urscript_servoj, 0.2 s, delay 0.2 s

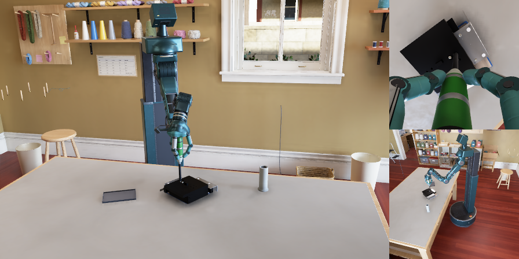R joints 1 35 107 -24 -105 -157, 555 -53 951, 3 -1 -100, -79 61 -3, 24, tips 0 -20 153, 18 11 152, -17 10 152. Torso joints 620. Base. Camera 2024 -387 1548, -92 25 -30, 28 96 -3
servoj([0.0159, 0.6124, 1.8602, -0.4174, -1.8296, -2.7440])
rq_move(214)
set_thumb([0.000, -0.020, 0.153])
set_index([0.018, 0.011, 0.152])
set_middle([-0.017, 0.010, 0.152])
set_torso([0.620])
set_base([0.000, 0.000, 0.0000])

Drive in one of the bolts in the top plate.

servoj([0.0177, 0.6027, 1.8491, -0.4117, -1.8139, -2.7350])
rq_move(239)
set_thumb([0.001, 0.008, 0.137])
set_index([-0.012, -0.012, 0.128])
set_middle([0.011, -0.008, 0.132])
set_base([0.000, 0.000, 0.0002])
